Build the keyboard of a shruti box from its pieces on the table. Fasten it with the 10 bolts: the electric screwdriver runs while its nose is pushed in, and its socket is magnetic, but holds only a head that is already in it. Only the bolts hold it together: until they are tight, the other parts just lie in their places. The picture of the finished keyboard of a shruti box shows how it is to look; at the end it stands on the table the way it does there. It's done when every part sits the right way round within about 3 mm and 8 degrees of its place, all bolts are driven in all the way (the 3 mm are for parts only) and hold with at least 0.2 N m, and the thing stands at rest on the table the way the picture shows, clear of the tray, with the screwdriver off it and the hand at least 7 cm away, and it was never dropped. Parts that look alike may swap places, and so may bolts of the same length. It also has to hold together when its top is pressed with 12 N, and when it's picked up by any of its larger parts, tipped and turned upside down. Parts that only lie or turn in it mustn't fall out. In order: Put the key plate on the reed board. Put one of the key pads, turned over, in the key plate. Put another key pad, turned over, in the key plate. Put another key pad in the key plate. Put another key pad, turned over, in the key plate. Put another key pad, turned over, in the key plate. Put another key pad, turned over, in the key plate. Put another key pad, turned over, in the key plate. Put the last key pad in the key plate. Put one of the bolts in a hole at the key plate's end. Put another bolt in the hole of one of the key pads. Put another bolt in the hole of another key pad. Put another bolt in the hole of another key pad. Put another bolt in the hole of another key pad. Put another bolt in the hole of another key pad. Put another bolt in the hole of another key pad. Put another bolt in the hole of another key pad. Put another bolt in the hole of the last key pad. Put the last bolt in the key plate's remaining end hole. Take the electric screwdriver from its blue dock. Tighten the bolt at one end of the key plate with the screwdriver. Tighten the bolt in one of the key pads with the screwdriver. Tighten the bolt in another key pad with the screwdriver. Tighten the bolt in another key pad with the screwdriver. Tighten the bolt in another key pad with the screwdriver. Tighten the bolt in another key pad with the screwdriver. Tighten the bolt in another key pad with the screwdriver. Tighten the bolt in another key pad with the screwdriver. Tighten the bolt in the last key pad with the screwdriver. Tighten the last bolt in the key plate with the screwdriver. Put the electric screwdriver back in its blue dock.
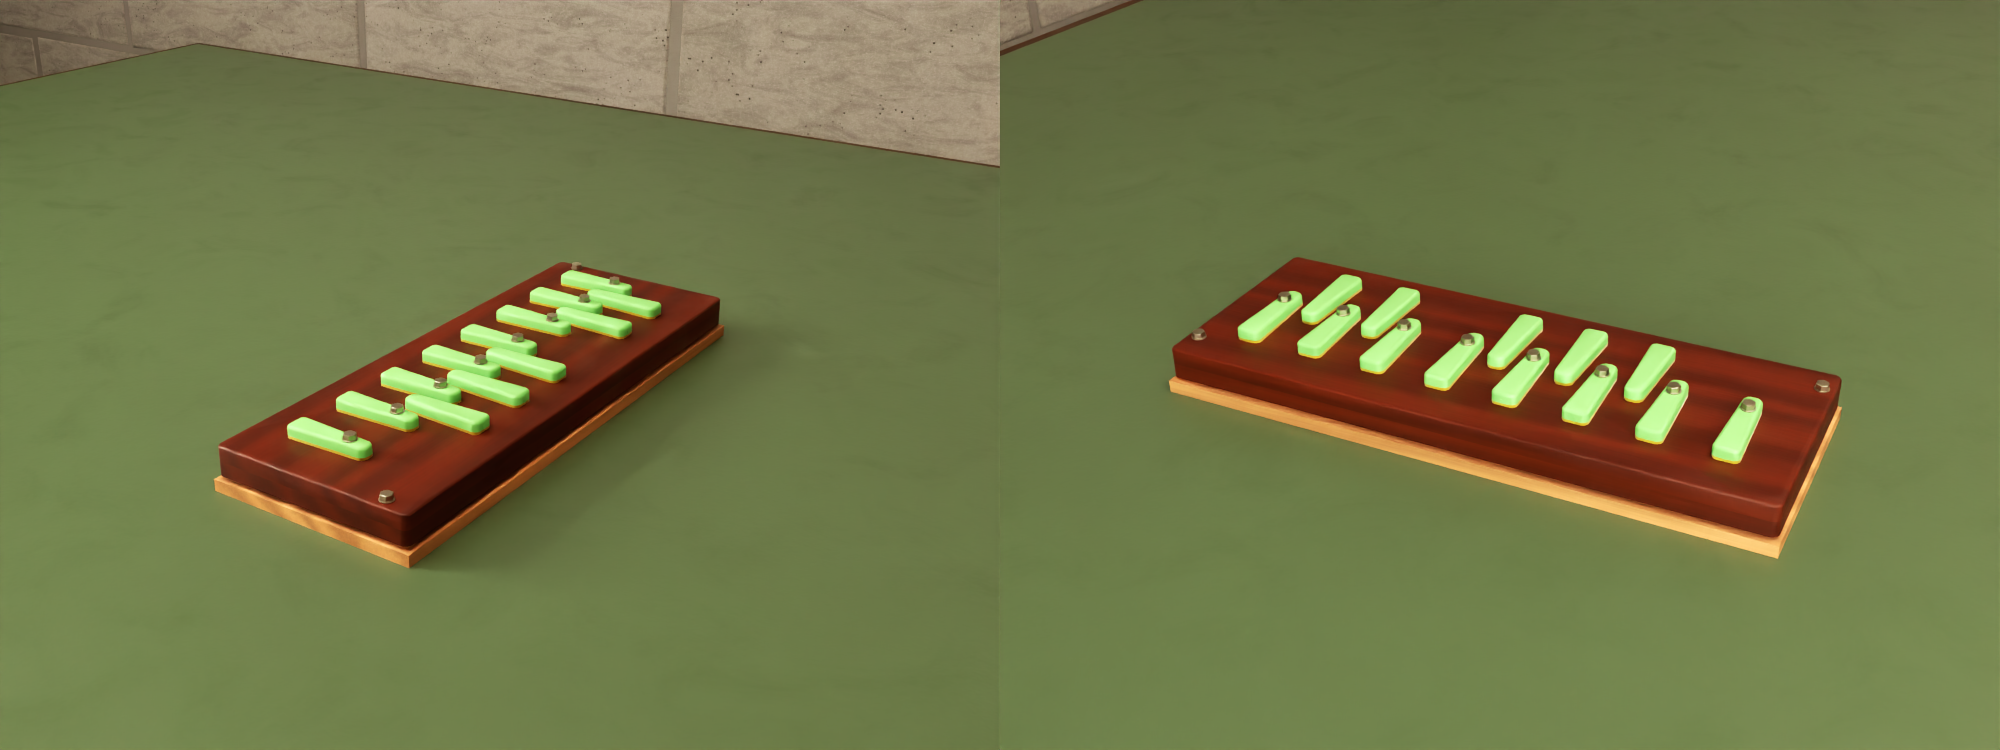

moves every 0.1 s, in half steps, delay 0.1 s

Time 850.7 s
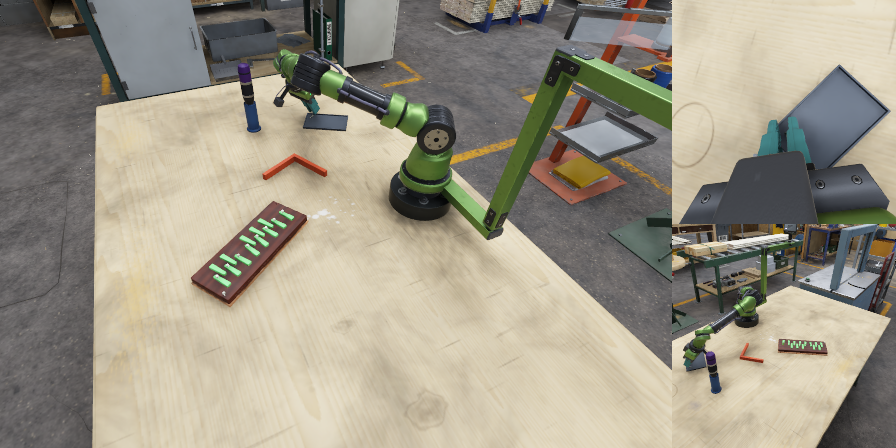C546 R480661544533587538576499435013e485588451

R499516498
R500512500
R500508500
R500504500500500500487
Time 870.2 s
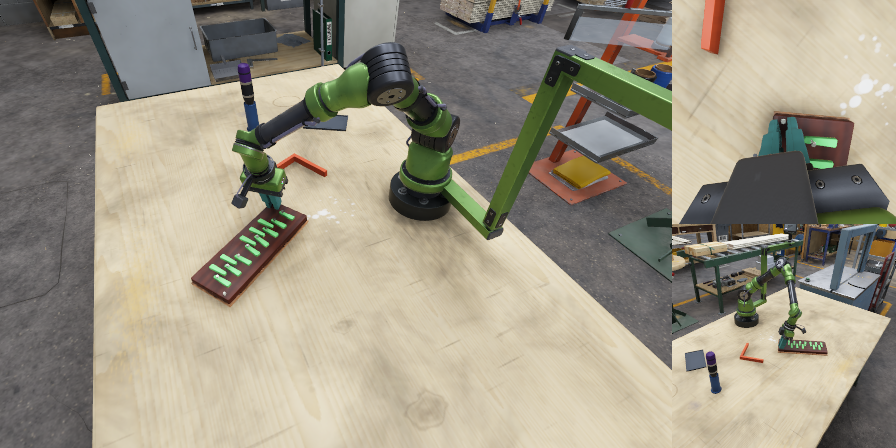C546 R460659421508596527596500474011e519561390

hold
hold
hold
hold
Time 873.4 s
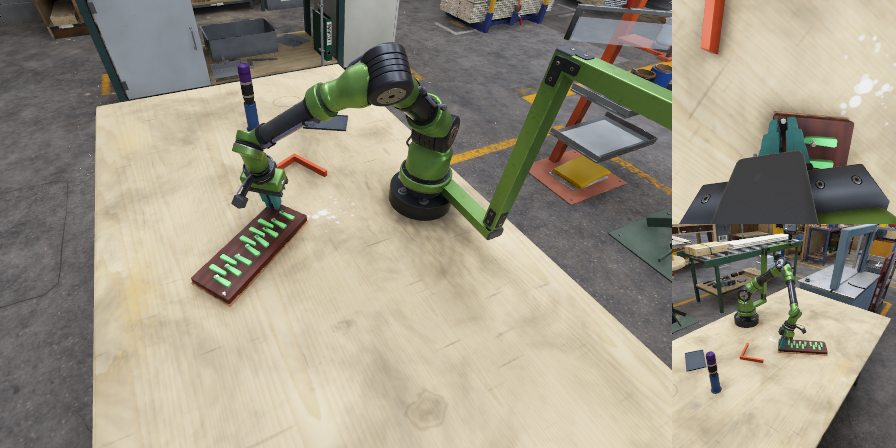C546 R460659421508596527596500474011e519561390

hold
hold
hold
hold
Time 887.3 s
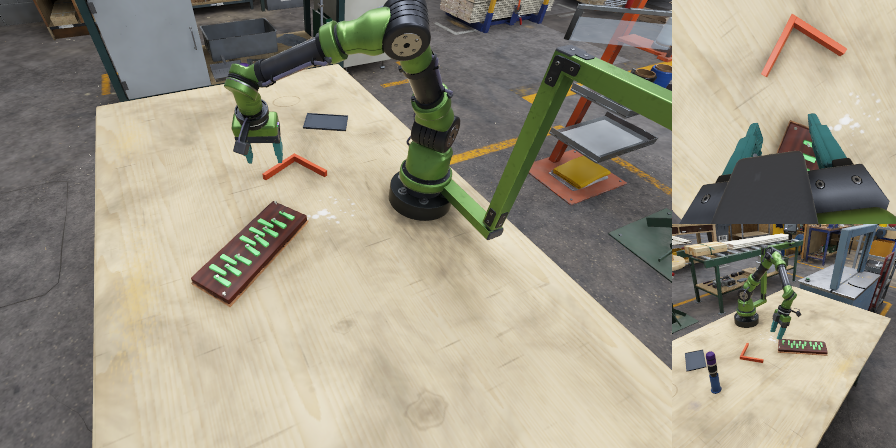C546 R456631434501596527600497506062e527547406

R477452584499458496500
R475456588499456496500
R474462593499456496500
R472466594499454496500
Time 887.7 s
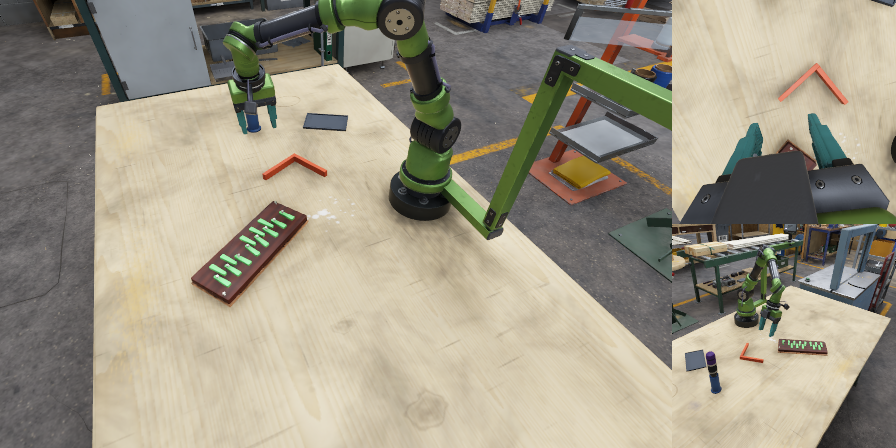C546 R450619454495597525591494540062e524544419

R472472597500454497500
R470476598502454496500
R470478598502454496500
R470482596502452496500
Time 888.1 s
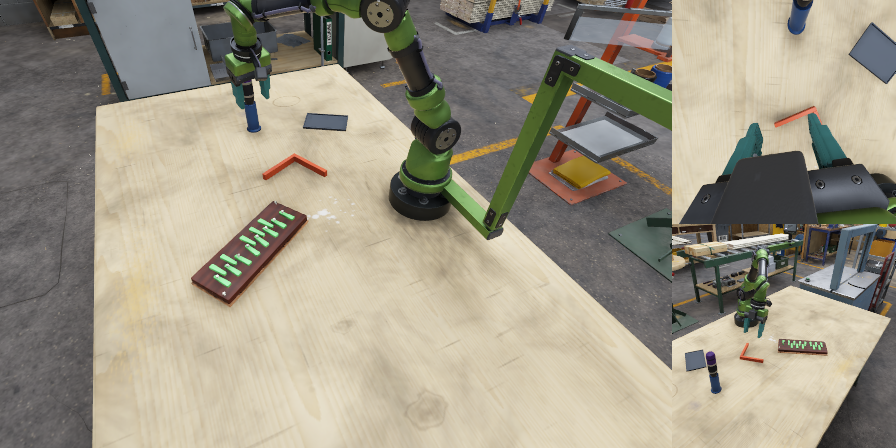C546 R444613475490597523573491568062e517546429

R472484597502452496500
R473488596502452496500
R474490598502452496500
R472494597503450498500
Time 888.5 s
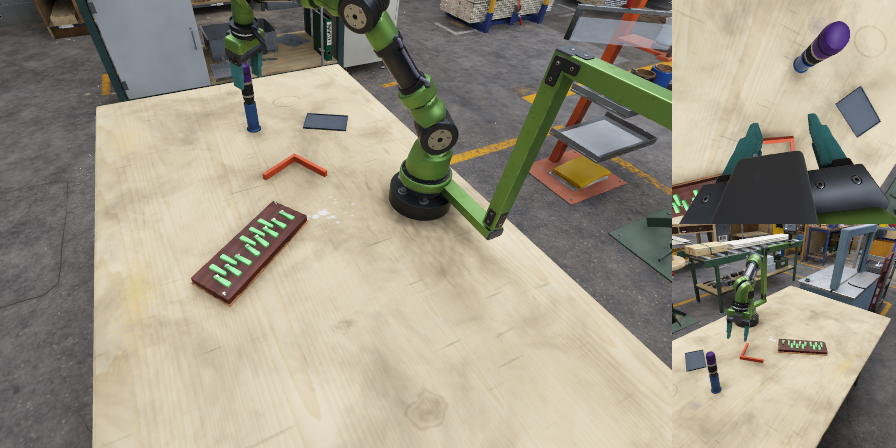C546 R438610496486597519545489589062e509552442

R472498594503450498500
R475500588505450496500
R477502574505454496500
R481504558504460499500
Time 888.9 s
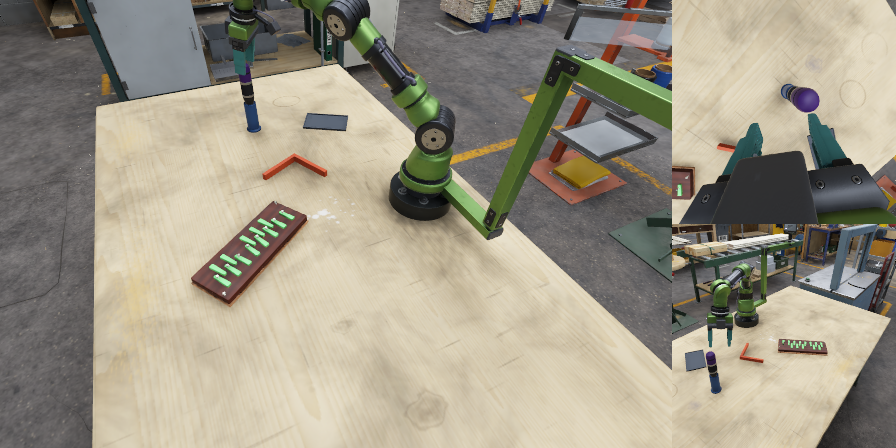C546 R432609515482597515510486599062e502563460

R487504539503472500500
R491504521503482500500
R494504509
R498500504500498500500
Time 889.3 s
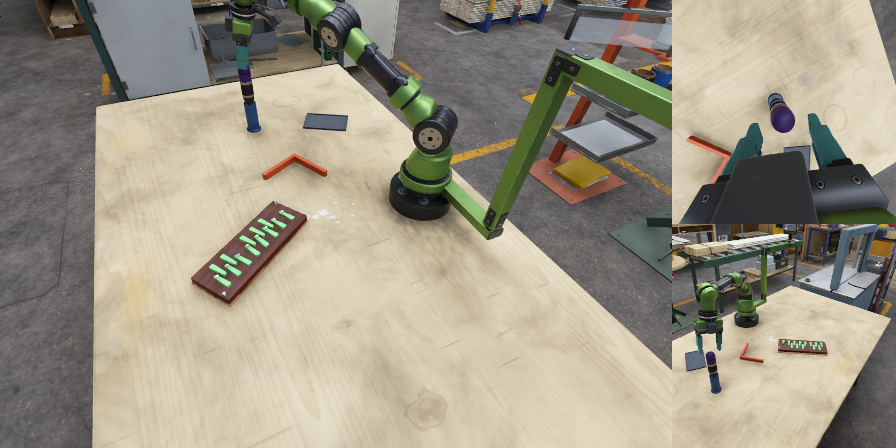C546 R430610522480597514492485598062e501568466

hold
R500500500
hold
hold
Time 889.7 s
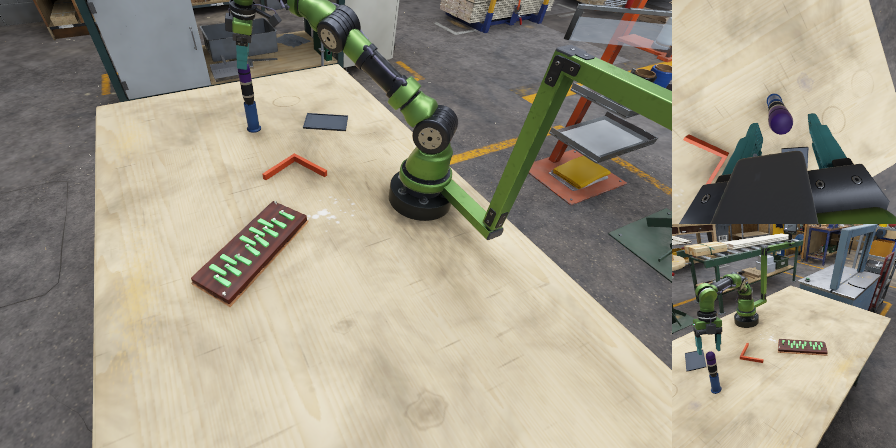C546 R430610523480597513491485598062e501569467

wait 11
R499504498
R499508498499500498500
R499520498498500497500
R499532498496500495500
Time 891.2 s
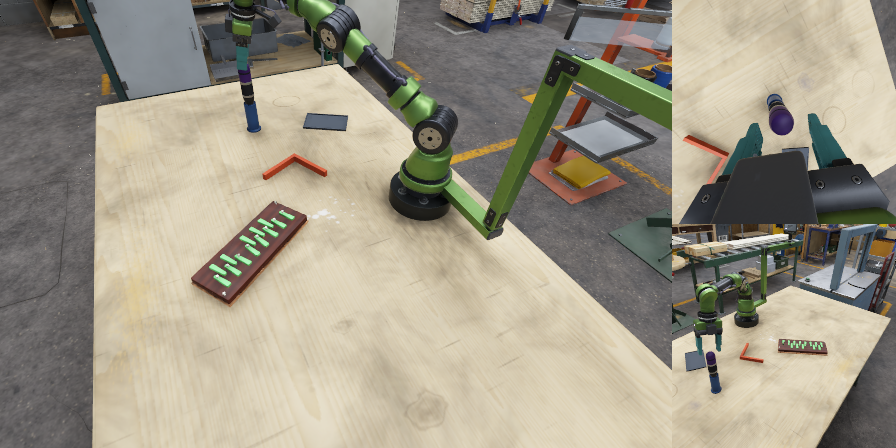C546 R429611522481597513491485598062e500569467

R499546498495500494500
R500556500494500492500
R500560500494500492500
R500558500494500492500
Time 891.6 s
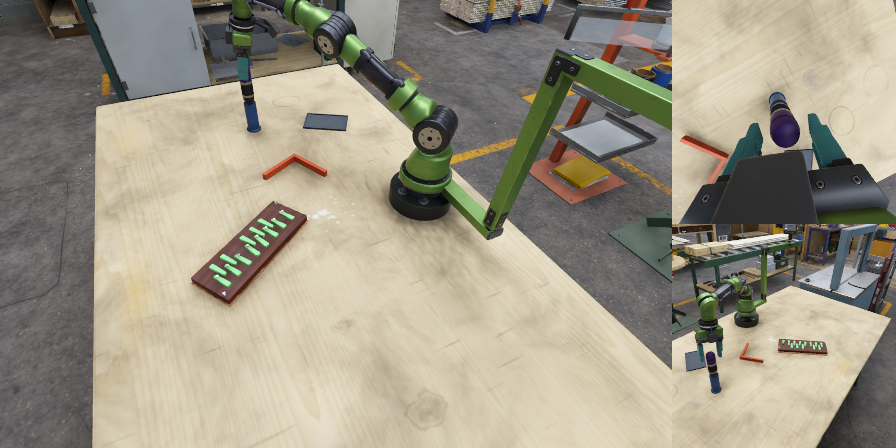C546 R429622522486599509491489599062e498575469

R500548500494500492500
R498536501495500494500
R500524500496500495500
R500514500
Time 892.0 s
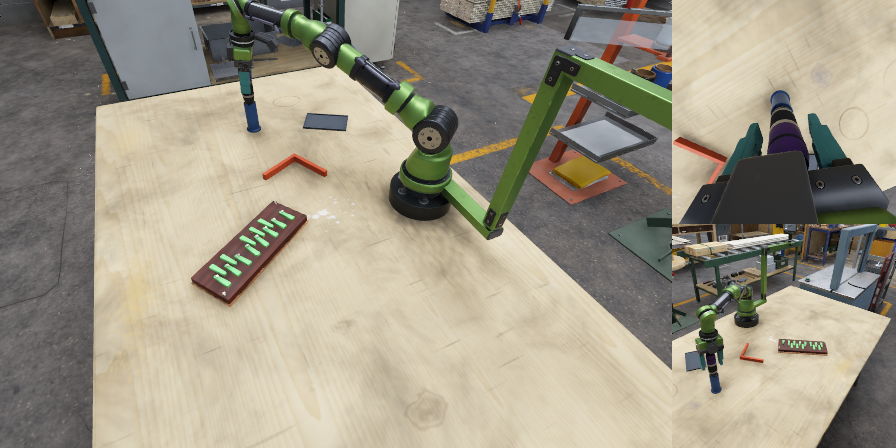C546 R429630522491599506490493599062e496581471

hold
hold
R500500500500500500460
R500500500500500500460
R500500500500500500460
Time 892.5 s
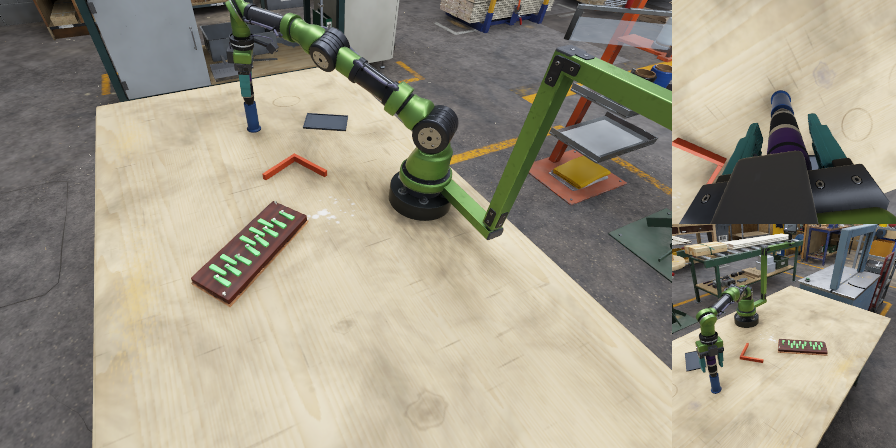C546 R429632522492600505490494599062e495582472

hold
R500500500500500500460
R500498503502500499490
R500498503502500499490
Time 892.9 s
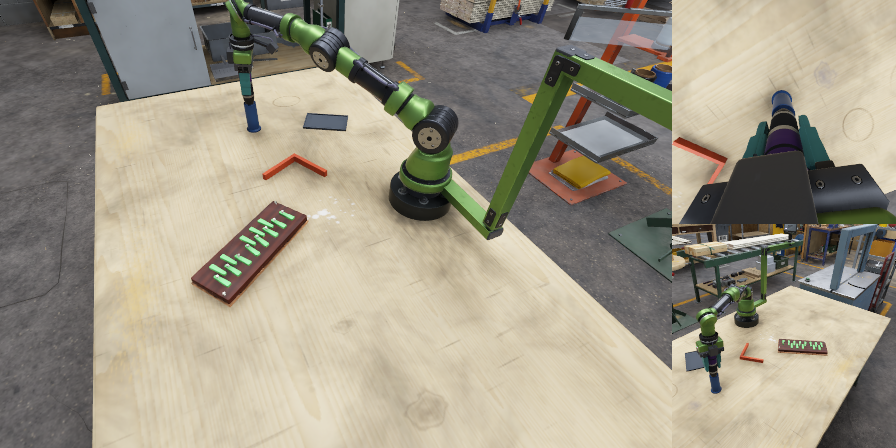C546 R429632522492600505490495599039e495582472

R500498503501500502490
R500498503501500502500
hold
hold
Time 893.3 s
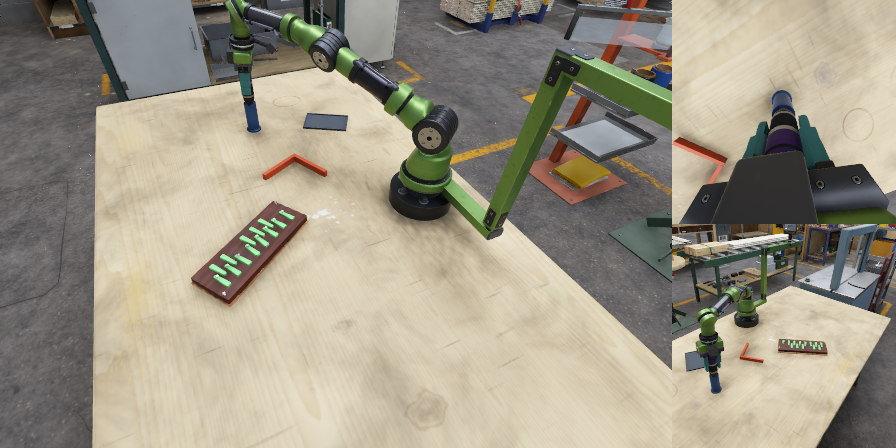C546 R429632522492600505490495599039e495583472

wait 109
R501494502
R503488500502500499500
R506472498
R508456494501500502500
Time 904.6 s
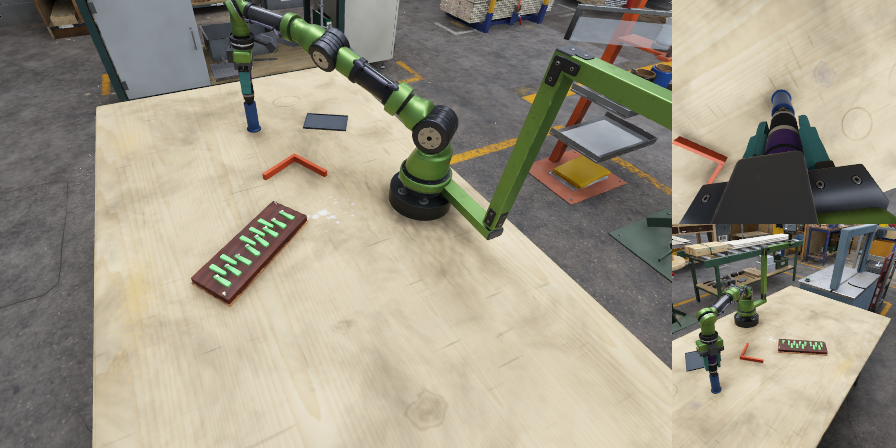C546 R430630522493600505490494599039e495582472

R510440493504500505500
R510432490504500505500
R510428490505500506500
R513430491505500506500
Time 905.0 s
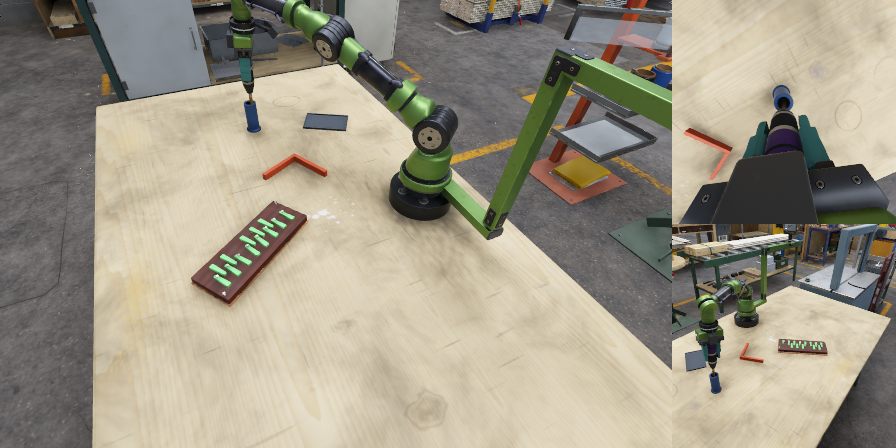C546 R432619520490599507490492599039e498575469

R514444485504502505500
R515462477501506502500
R518478457498510497500
R519486442496514498500
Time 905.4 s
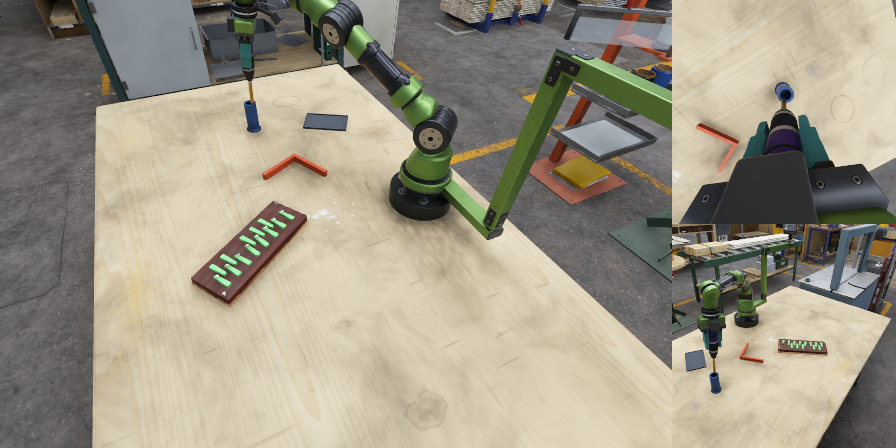C546 R435608515487599510494490599038e503563461

R523492426496516498500e524448431
R528494416496518495500
R529498410496518495500
R530500409496516495500
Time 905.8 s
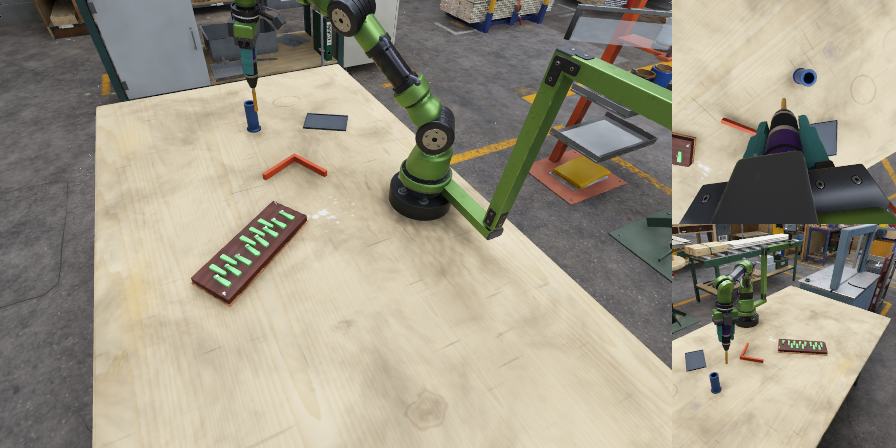C546 R440607498491599509507492599038e509553447

R532500408496516495500
R531500406498516497500
R528502403496516498500
R530504402495516496500
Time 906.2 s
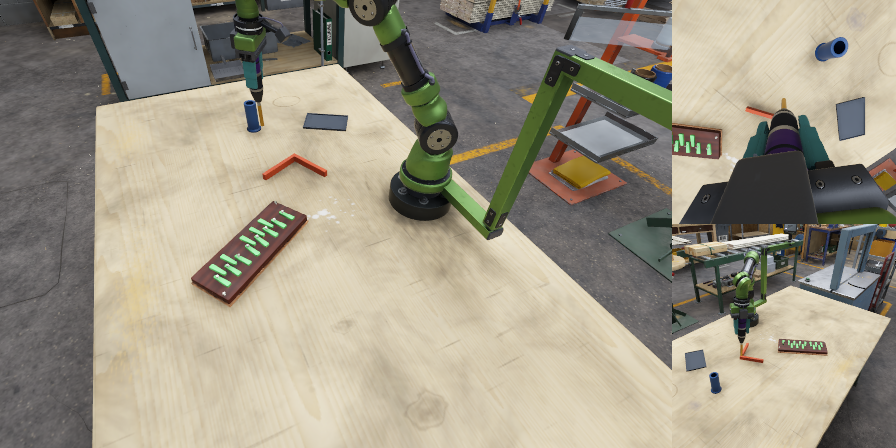C546 R446608480493599508517493598038e516546438

R531506403495516496500
R530506404495516496500
R530506404496516498500
R528508406496516498500
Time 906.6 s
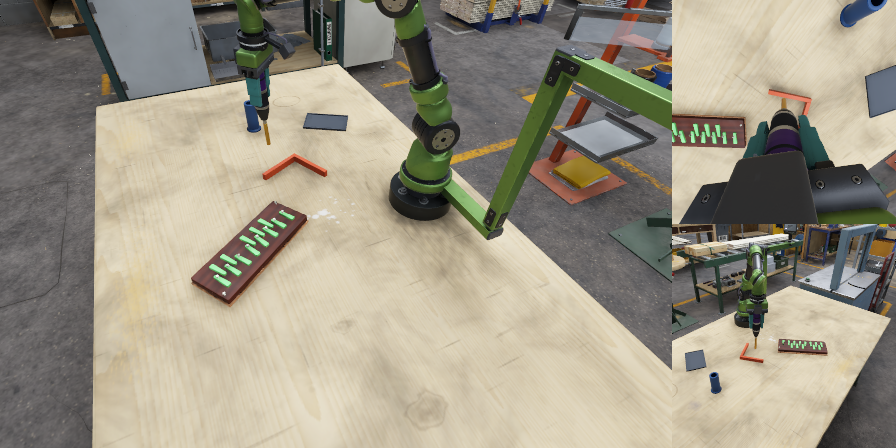C546 R453610460496600505529496596038e526541432

R528510408496516498500
R527512411495516496500
R525516415495516496500
R524520421495518496500
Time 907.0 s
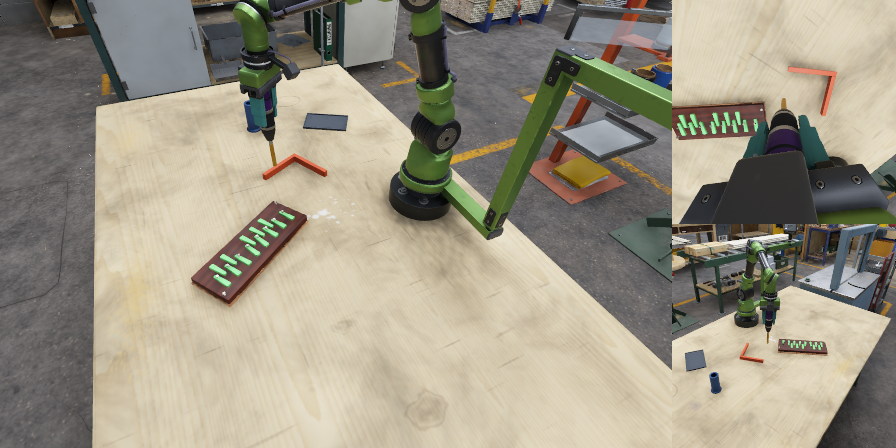C546 R459613438499600502541498591038e535538428

R521520433496516498500
R517520448497512500500
R511516467497508500500
R505510484
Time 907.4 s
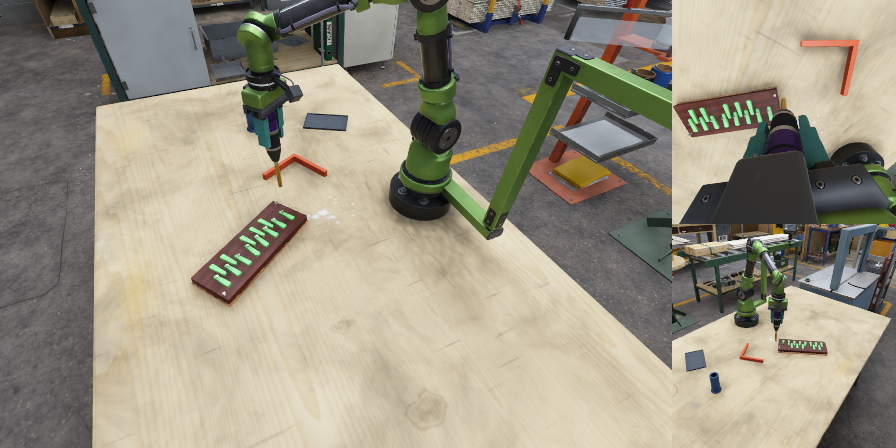C546 R463618427500600500549500587038e538537427

hold
R500500497
R500498500
hold
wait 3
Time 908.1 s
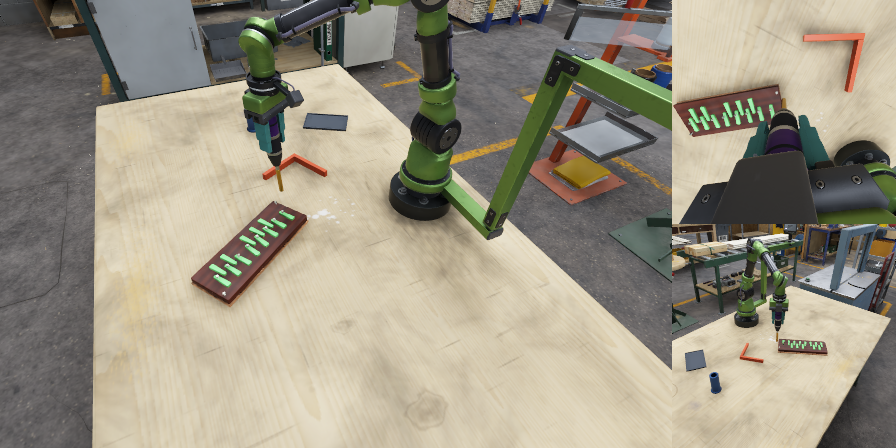C546 R463618426500600500550500587038e538537427

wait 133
R500498500500502500500
R496498508
R491496519500502500500
R484496539500504500500
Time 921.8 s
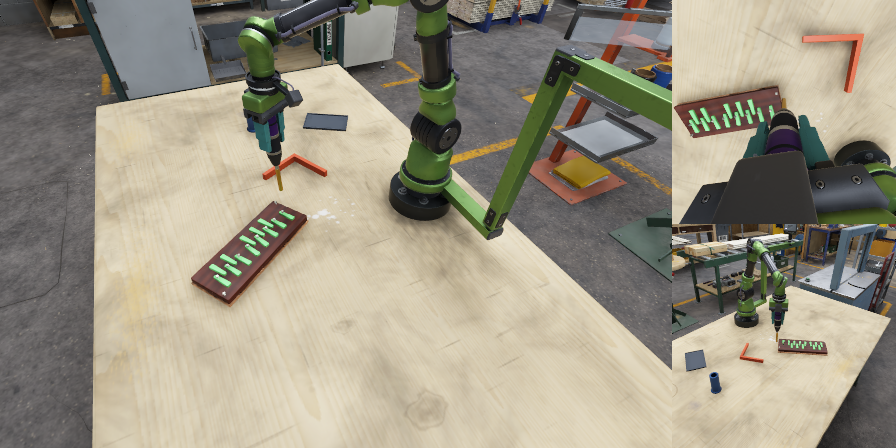C546 R463618428500600500550500586038e537538427

R475498558500508500500
R468500575500510500500
R462504584500510500500
R462510587500508500500
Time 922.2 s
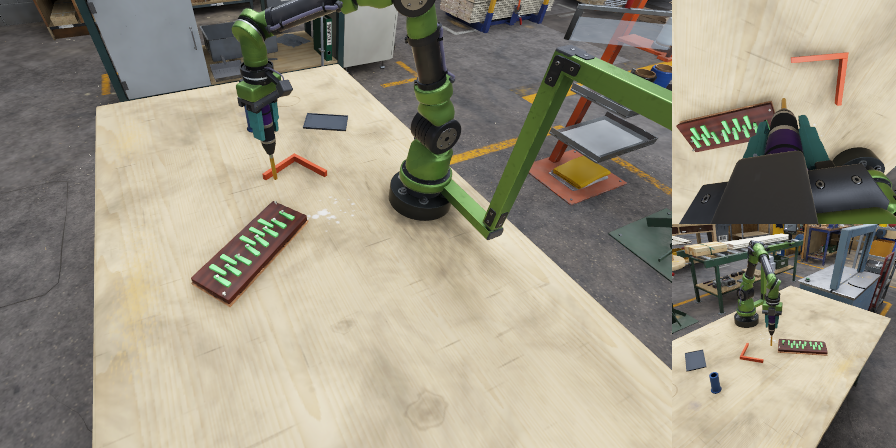C546 R456619443500600500556500583038e529540427

R465514585501508502500
R468518575501508502500
R471522563500508500500
R478528545500506500500
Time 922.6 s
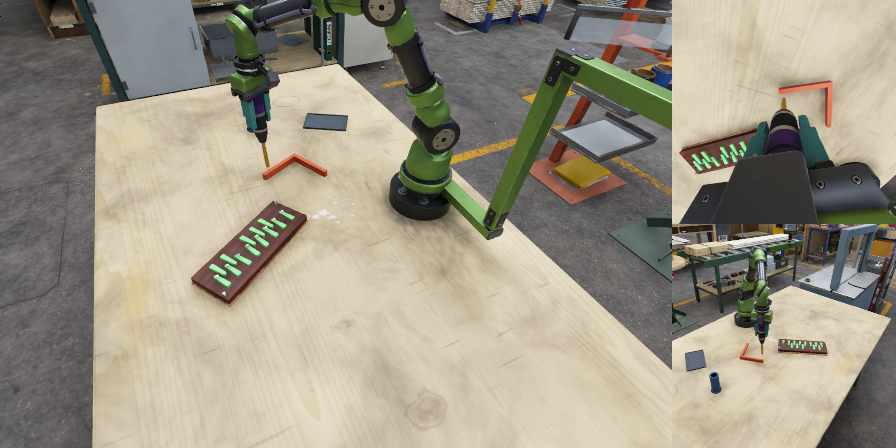C546 R449623459500600500561500579038e518545430

R487530529501504502500
R495530516
R499528508
R500520503
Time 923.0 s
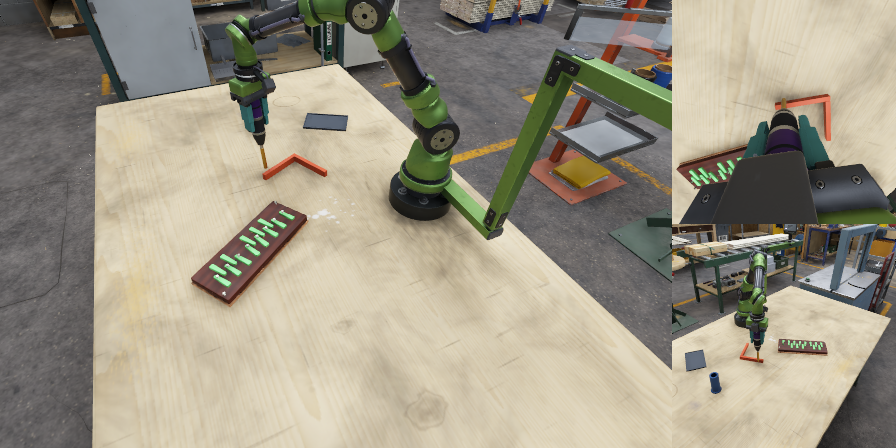C546 R447629463500600500562500578038e514547431

R499510498
R499504498
hold
hold
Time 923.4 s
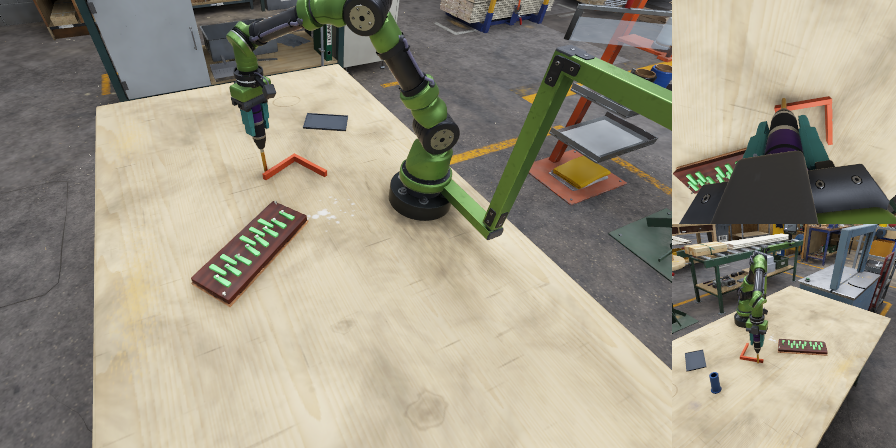C546 R447632463500600500562500578038e513548431

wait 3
R503496498
R505496496499502498500
R505498494
R507498493
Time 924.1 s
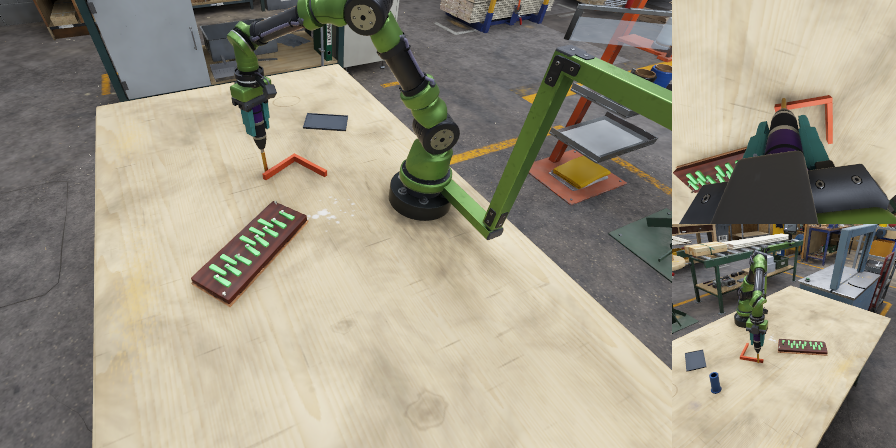C546 R447632463500600500563500578038e514548431

R507498493
R506498495
R508498494
R510498493
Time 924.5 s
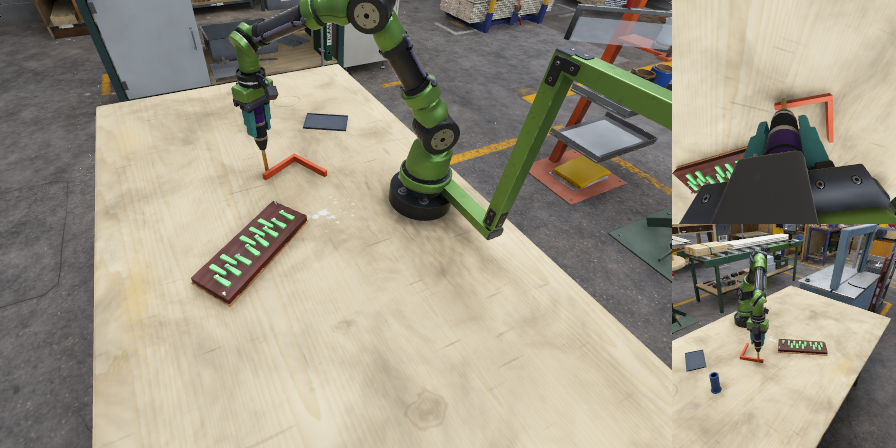C546 R448632462499600501563500578038e515547430

R507498493
R507498493
R509498491
R508500494
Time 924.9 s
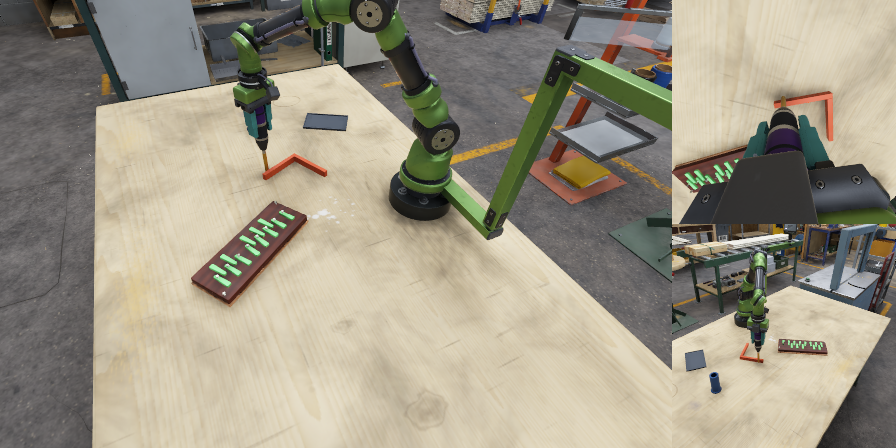C546 R449631461499600501563500578038e516546430

R506500495
hold
hold
hold
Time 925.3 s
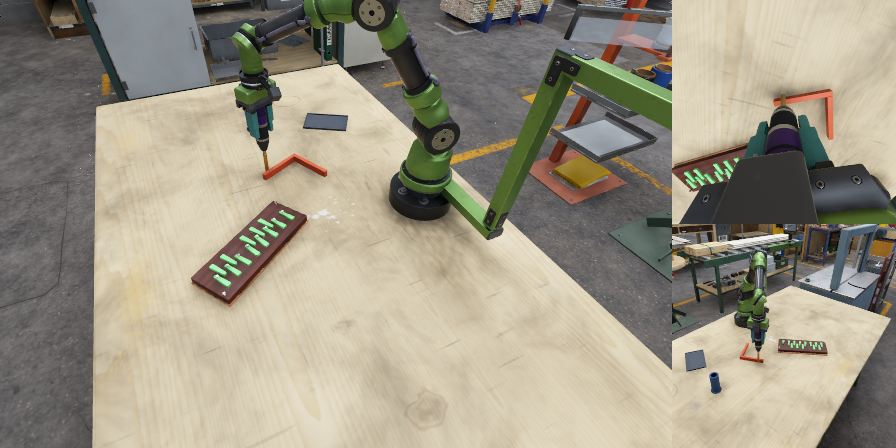C546 R450632460499600501563500578038e517546430

hold
hold
Re500500510
hold
R503498498
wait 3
